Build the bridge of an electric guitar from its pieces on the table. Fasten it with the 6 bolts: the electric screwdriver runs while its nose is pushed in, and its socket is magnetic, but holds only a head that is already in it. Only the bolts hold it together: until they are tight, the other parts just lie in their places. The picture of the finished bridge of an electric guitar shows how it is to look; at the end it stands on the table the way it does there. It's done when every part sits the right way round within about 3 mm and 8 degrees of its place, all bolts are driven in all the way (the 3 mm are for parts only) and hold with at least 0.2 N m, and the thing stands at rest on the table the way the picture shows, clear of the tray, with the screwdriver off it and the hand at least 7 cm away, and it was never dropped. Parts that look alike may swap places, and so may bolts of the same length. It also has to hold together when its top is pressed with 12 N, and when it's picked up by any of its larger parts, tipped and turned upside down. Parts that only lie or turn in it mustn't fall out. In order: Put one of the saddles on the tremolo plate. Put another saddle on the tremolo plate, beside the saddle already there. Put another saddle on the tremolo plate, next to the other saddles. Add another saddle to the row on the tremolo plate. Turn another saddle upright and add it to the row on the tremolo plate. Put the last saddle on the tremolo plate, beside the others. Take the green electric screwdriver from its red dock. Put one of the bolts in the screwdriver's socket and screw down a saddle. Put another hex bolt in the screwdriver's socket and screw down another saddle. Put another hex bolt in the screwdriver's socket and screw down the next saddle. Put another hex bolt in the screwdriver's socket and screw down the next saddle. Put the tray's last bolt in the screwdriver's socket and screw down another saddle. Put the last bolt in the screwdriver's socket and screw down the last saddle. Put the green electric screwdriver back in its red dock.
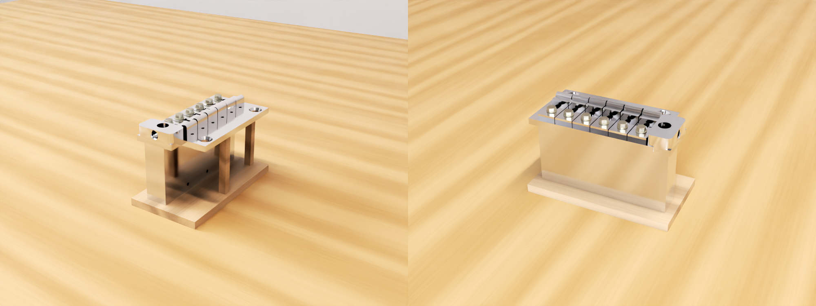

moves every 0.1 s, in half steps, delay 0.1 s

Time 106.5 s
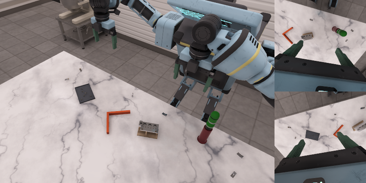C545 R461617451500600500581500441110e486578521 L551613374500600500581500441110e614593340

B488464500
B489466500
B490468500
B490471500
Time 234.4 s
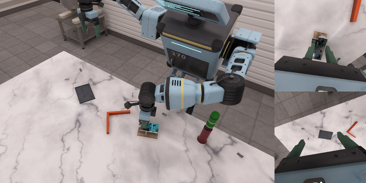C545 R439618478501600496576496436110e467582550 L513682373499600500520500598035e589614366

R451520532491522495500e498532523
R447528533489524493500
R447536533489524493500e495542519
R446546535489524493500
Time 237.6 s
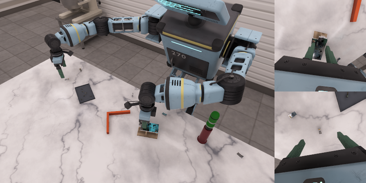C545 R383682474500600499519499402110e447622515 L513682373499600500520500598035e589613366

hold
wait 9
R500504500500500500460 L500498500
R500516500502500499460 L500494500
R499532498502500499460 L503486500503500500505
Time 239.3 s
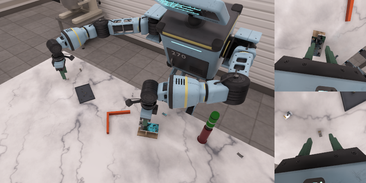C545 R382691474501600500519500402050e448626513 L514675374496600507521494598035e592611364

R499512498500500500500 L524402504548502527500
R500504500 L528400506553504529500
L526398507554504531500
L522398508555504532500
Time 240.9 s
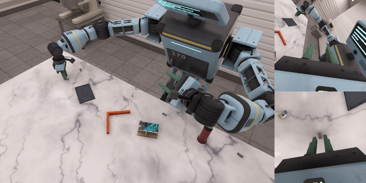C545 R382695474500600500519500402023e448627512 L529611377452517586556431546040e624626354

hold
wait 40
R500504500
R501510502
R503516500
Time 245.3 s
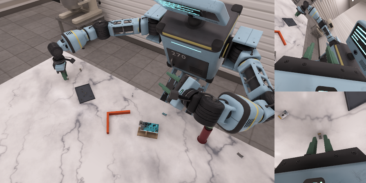C545 R382695474500600500519500402023e448627512 L528611377452517586556431546040e624626354

R503520500500502500500
R502516499
hold
hold
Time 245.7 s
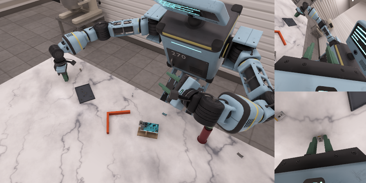C545 R383699474500600500518500402023e448629512 L528611377452517586556431546040e624626354

R500500500500500500477
hold
hold
hold
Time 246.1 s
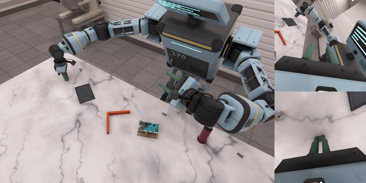C545 R383699474500600500518500402012e448629512 L528611377452517586556431546040e624626354

hold
R500496500
R500492500
R501488502
R501488502
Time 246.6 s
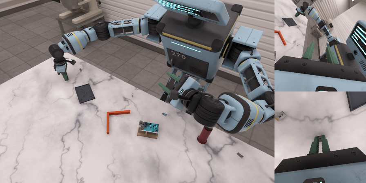C545 R383698474500600500518500402011e448629512 L528611377452517586556431546040e624626354

R501490502
R502492499
hold
hold
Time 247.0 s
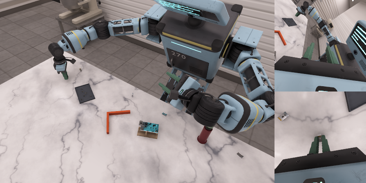C545 R383696474500600500518500402011e448628514 L528611377452517586556431546040e624626354

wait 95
R502498499
R506490498499496498500
R512482493495492497500
R526472481489484493500
R541464471484472490500
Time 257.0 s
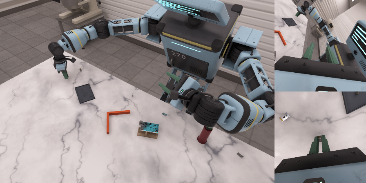C545 R384694473502600499521498402011e448627515 L528611377452517586556431545040e624626354

R559458462477462488500
R571456457473456486500
R580456452471452487500
R583454450467452488500e506488539
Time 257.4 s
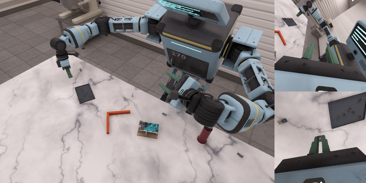C545 R396685465511598485544481412011e448625523 L528611377452517586556431545040e624626354

R585452449464454491500
R583450447462454492500
R582450445462454495500
R583452447461456496500
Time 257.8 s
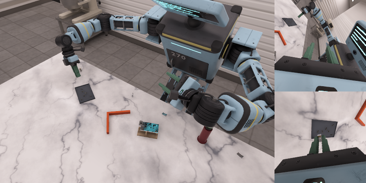C545 R414674454526591467569459440011e450623531 L528611377452517586556431545040e624626354

R583452447457458499500
R583452447456460500500
R583454447456462503500e504496515
R580454450454464504500
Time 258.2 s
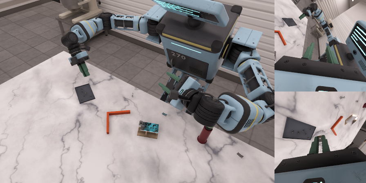C545 R432664443539578452582446480011e451623535 L528611377452517586556431545040e624626354

R579452448451466507500
R579452448450468508500
R580454450451472509500
R579456451449474511500
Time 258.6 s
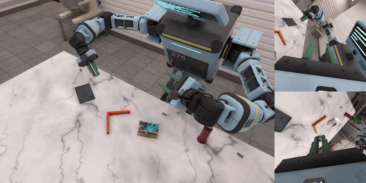C545 R450654432550561438585451520011e451623537 L528611377452517586556431545040e624626354

R580458452448476512500
R580458452446478513500
R583454450447480515500e497510484
R586452450447484515500
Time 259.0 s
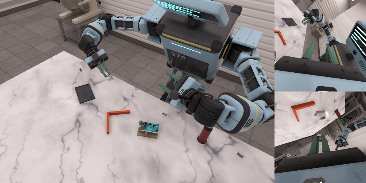C545 R467644421557540429582473551011e451626536 L528611377452517586556431545040e624626354

R584452451446488516500
R581456454446490516500
R578452454444492517500e498554457
R580452452444494517500 L498498501
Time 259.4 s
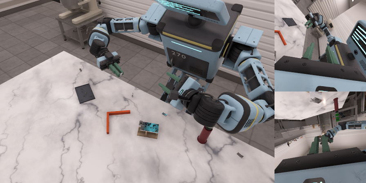C545 R485634411561518423577507563011e450631530 L528611377452517586556431545040e624625354

R580448450444498517500 L497498505
R580446450444502517500 L492498512
R580450450444504517500 L487502521
R576452451446506516500 L484506528
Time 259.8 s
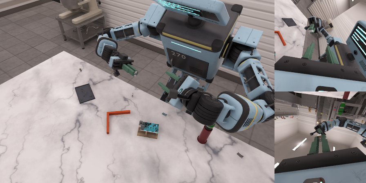C545 R503623400562494422572542555011e451644516 L528611378452517586556431545040e623626354

R571456454450510515500 L483506530
R560462463458510512500 L485504523
R544474474471506509500 L490502516
R524486482483504504500 L495502509
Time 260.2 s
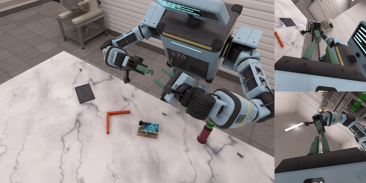C545 R518614390560472425569566530011e458657498 L524612384452517586556431545040e622627354

R509494492
hold
hold
hold
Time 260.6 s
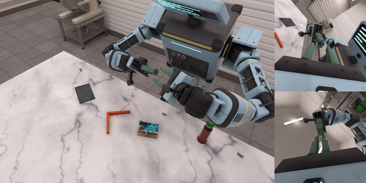C545 R521612388559467426568570523011e460660493 L523612385452517586556431545040e621627354

hold
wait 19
L500500500502500499496
L498502504
L495504509500500500500
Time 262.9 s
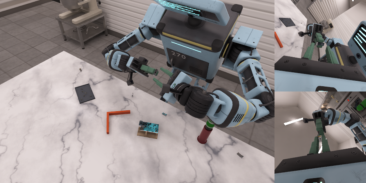C545 R521612388559467426568570523011e460660493 L523612385452517586556430545036e621627354

L493504516
L492504519
L496504514500498500500
L497504505
